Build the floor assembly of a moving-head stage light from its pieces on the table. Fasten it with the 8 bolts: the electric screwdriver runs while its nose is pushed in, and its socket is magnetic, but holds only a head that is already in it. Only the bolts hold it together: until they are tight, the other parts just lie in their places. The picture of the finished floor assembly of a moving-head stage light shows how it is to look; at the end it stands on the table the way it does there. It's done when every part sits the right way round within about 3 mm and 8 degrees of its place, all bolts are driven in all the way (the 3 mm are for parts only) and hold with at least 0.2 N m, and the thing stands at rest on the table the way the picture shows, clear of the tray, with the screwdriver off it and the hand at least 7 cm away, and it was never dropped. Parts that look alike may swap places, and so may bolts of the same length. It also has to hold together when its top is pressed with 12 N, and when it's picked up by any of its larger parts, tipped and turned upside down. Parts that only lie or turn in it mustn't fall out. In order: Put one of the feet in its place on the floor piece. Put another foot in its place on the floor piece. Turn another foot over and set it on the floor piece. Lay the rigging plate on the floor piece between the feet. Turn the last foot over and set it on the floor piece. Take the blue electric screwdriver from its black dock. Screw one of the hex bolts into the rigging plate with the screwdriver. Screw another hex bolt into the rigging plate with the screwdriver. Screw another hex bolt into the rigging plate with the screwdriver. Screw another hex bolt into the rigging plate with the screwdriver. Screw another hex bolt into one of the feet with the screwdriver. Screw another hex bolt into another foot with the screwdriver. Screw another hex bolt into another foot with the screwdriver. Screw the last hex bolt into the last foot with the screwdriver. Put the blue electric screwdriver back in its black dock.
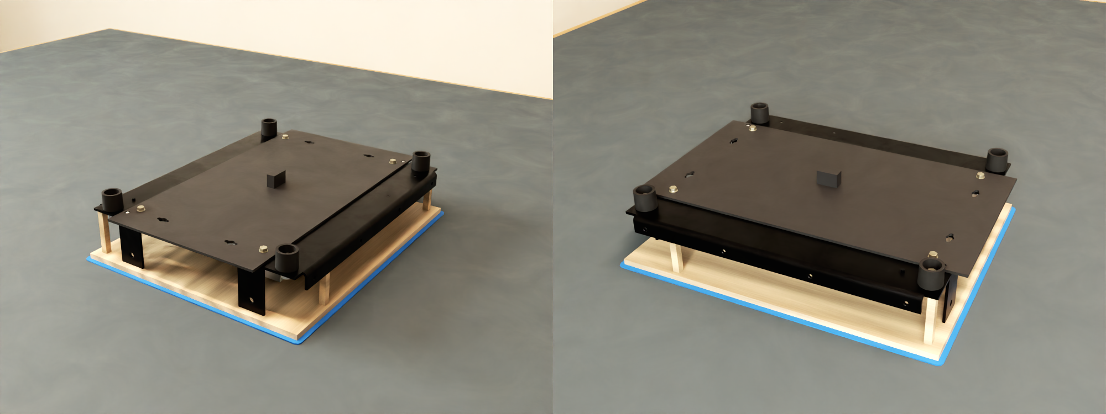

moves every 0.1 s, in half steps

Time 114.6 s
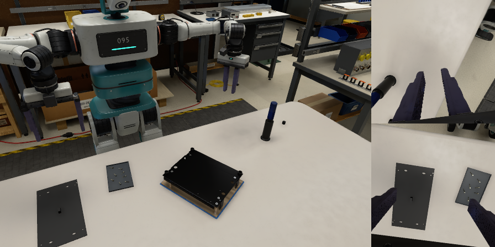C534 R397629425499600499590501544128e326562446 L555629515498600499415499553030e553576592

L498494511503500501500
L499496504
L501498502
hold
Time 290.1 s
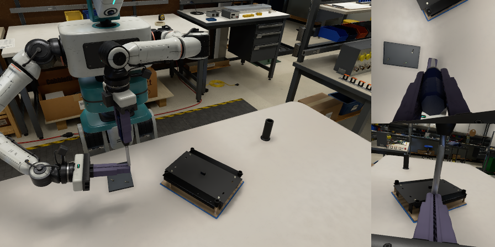C534 R456653412595515529529502404002e330617425 L456620413502600498550497413029e511561461

L499502503500602500500
L501502502500574500500
L500502500500544500500
L500502500500522500500
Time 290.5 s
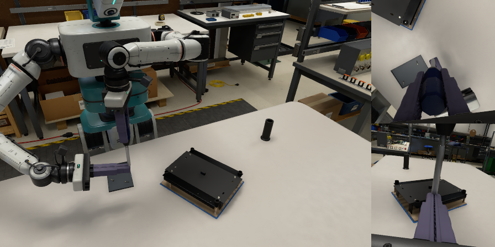C534 R456653412595515529529502404000e330617425 L457620413500600497497497400029e512563461

hold
hold
hold
hold
R500498500500500500515
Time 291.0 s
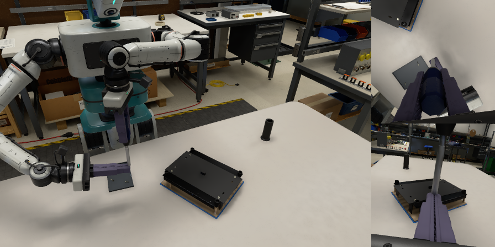C534 R456653412595515529529502404000e330617425 L457620413500600497494497400029e512563461

R500498500500500500514 L500500500
L500498500
L498496501
L498494501
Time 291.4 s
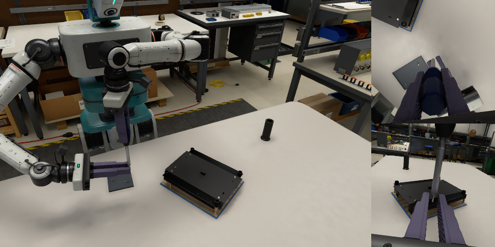C534 R456652412595515529529502404014e330617425 L457620413500600497494497400029e512563461

hold
L501496502
hold
R498500501 L502496499
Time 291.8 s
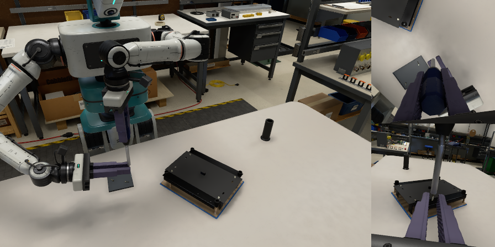C534 R456652412595515529529502404014e330617425 L457619413500600497493497400029e512562461

R484498497 L503482501
R468496493498500501497 L507468506
R462502501497500510507 L526480525
R468512512494500519500 L549502546
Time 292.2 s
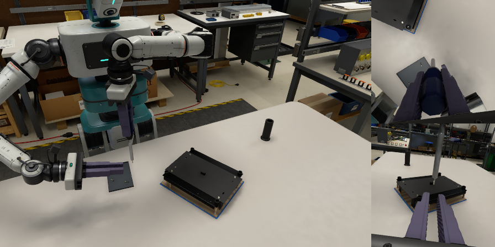C534 R450653412594520528528502404013e326614426 L461616417500600496493496400029e514561463

R477522525491500529500 L564518560e576506545
R482528532492500535500 L568524565
R477530532492500535500 L566526565
R473530531490500536500 L566526565
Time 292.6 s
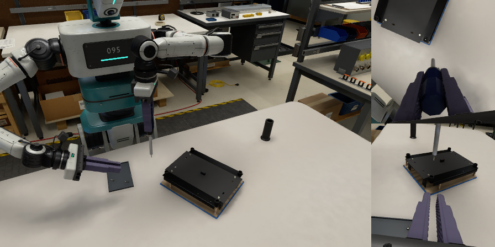C534 R445659419585545525527502404011e321603424 L476621430500600496493496400029e532563475

R468530529490502536500 L567524567
R462528524492504537500 L568526569
R460528523492504537500 L569526566
R461528521492506537500 L570526564
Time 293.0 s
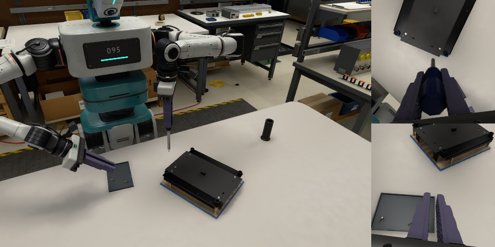C534 R437665424570569519524502403011e320593421 L491627445500600496493496400029e546568491

R464526517494510536500 L571526566
R471526513495514534500e513490484 L572526568
R476524511495518532500 L572528568e533514601
R481522511496522531500 L567530567
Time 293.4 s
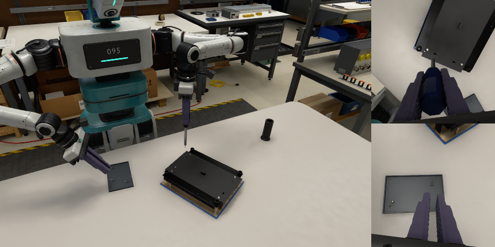C534 R430671427552585508512502401011e322591419 L507634460500600496493496400029e555573512

R484520514498522530500 L554528555
R487520517498522530500 L540526539
R490522525498522530500 L522522520
R493520532501522532500 L507520506
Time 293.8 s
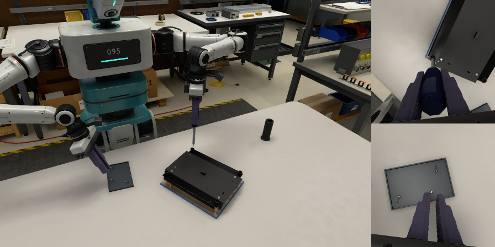C534 R428675432532595500494502400011e333596412 L514639467500600497493497400029e557576527

R498518541503522531500 L500514500
R502518546505522530500 L499506498
R502518552505522530500 L500502500
R503518556505522530500
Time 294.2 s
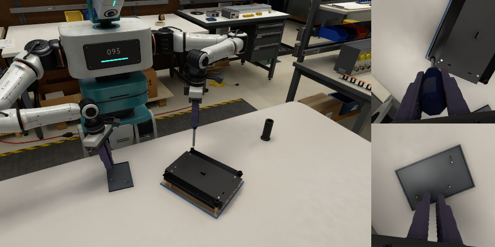C534 R429679442510599499477501403011e353603406 L514641467500600497493497400029e557577527

R503522548504518524500
R501522532504512516500
R500522517502506510500e529510504
R500522506501502504500
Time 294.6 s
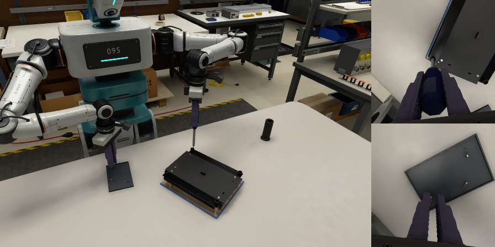C534 R429684449498600500469500405011e367608406 L514641467500600497493497400029e557576527

R503516501
R499510498
hold
R500502500
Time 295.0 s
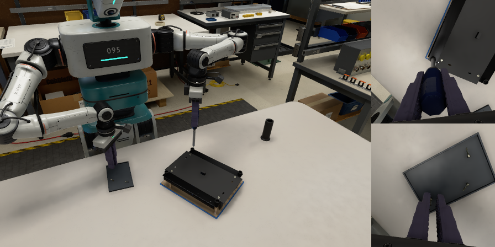C534 R429686448499600501469500405011e366609407 L514641467500600497493497400029e557576527

hold
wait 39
R500502500500498500500 L500500500
R499504503500494500500 L498504501
R499508504500492500500 L498506501
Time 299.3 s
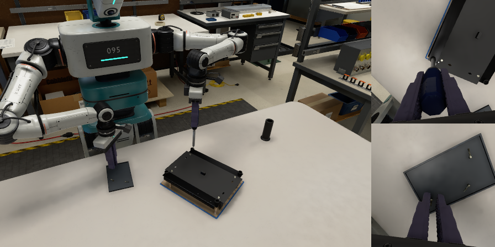C534 R429686449499600501472500404011e367609407 L514642467500600497493497400029e557576527

R499512504500490500500 L496508501
R499512503500490500500 L496506501
R501512502 L496504501
R500512500 L498502501
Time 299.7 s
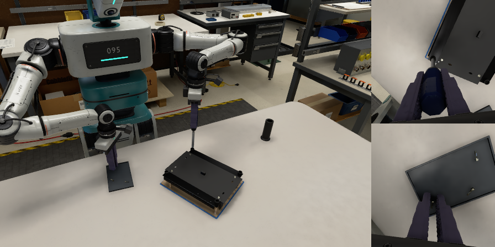C534 R429689449499600501477500403011e367610407 L513643468500600497493497400029e557577527

R499508498 L498502501
R499506498 L500502500
R500506500 L500502500
R501504502500500500489 L500502500
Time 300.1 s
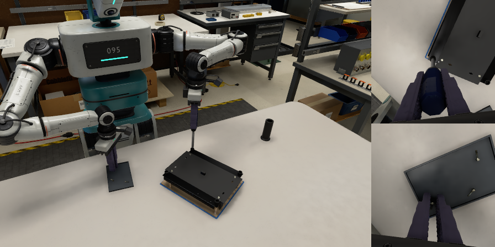C534 R429690449499600501477500403011e367611408 L513644468500600497493497400029e557577527

hold
L500502500
L500502500
L500504500
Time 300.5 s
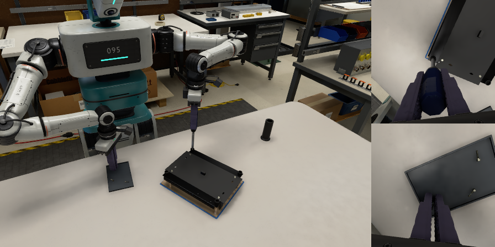C534 R429690449499600501477500403006e367611408 L513645468500600497493497400029e557577527

L500506500
hold
hold
R503496497
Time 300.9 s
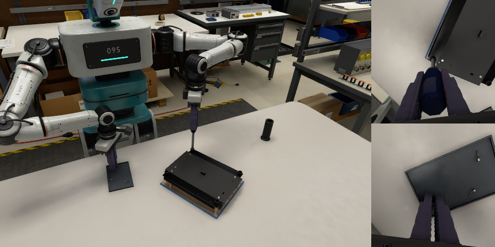C534 R429690449499600501477500403006e367611408 L513646468500600497493497400029e557578527

R512488493
R520488491
R522498490
R516506492
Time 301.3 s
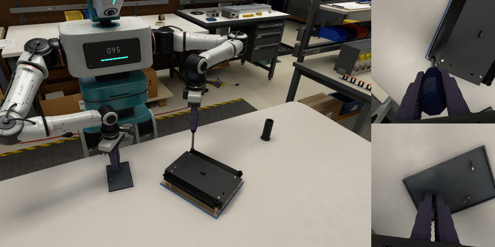C534 R433689447498600501477500403006e370610407 L513646468500600497493497400029e557578527

R508506497499500498500
R500506500
R498506501
R498504501500500500515
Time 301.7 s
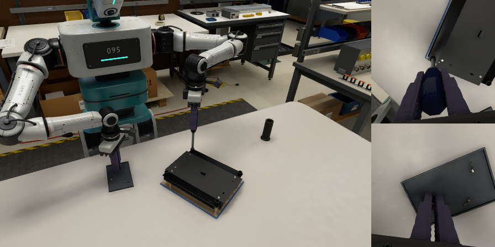C534 R433690447499600500477500403006e370611408 L513646468500600497493497400029e557578527

R500502500500500500506
R500500500
hold
R498500501
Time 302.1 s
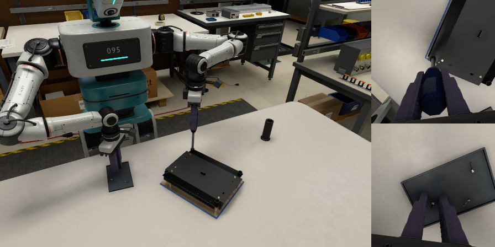C534 R433690447499600500477500403012e370611408 L513646468500600497493497400029e557578527

R496500501
R492500501
R488498502
R486498503
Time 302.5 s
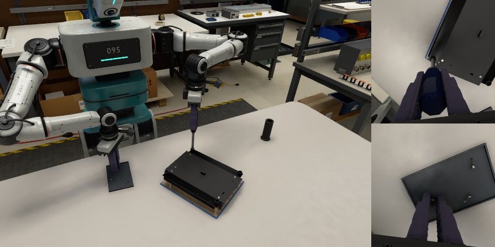C534 R431690448499600500477500403012e368611408 L513646468500600497493497400029e557578527

R486498503
R488498502
R490500502
R494502502500500500497
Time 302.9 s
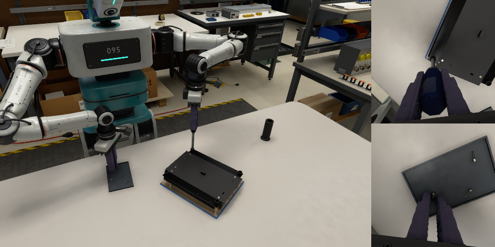C534 R429690448499600500477500403012e366610408 L513646468500600497493497400029e557578527

R496502501
R498502501
R500502500
hold
R500502500
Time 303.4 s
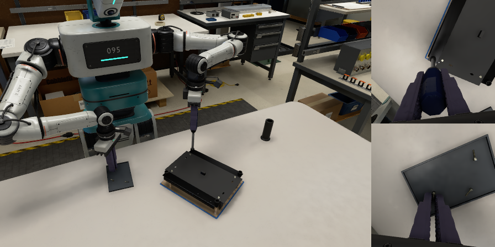C534 R429690448499600500477500403008e366611408 L513646468500600497493497400029e557578527

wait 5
L501496497
hold
L500498500
L500500500
L500502500
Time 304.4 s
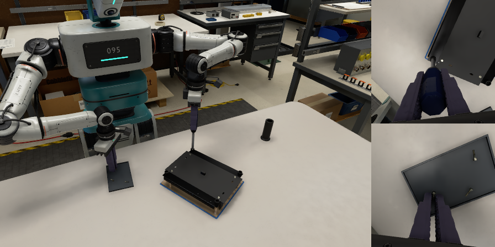C534 R429690448499600500477500403008e366611408 L513646467500600497493497400029e557578526

L500502500
L500502500
L498502501
L498504501
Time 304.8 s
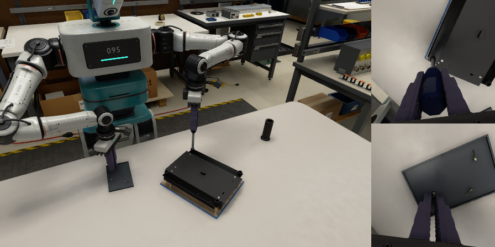C534 R429690448499600500477500403008e366611408 L513646467501600497493497400029e557578526

hold
L501508502
L501510502
L500510500
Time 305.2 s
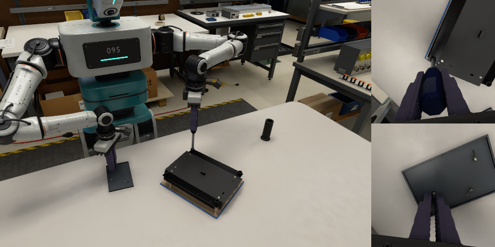C534 R429690448500600500477500403008e366611408 L513647468500600496493497400029e557578527

hold
hold
L501506502
hold
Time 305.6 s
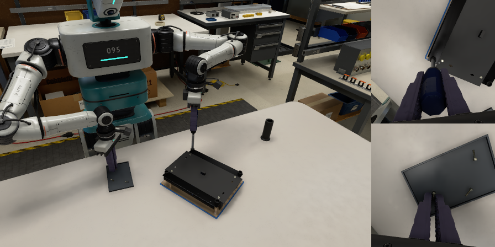C534 R429690448500600500477500403008e366611408 L513647468500600497493497400029e557578526

hold
hold
hold
hold
